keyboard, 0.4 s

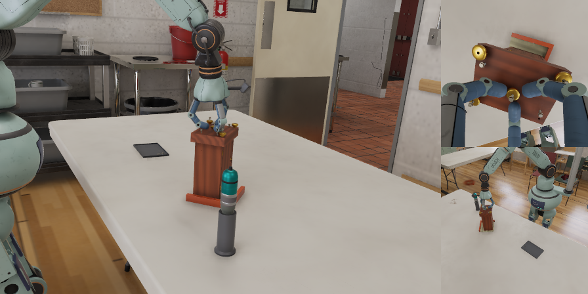R -1 295 1126, 10 98 16, -55 19 -82, 25, tips 0 -21 132, 17 10 132, -17 10 132. Base. Camera 494, 2 29 96, 100 -6 0

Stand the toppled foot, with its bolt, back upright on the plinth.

> r3 k2 j1 z2
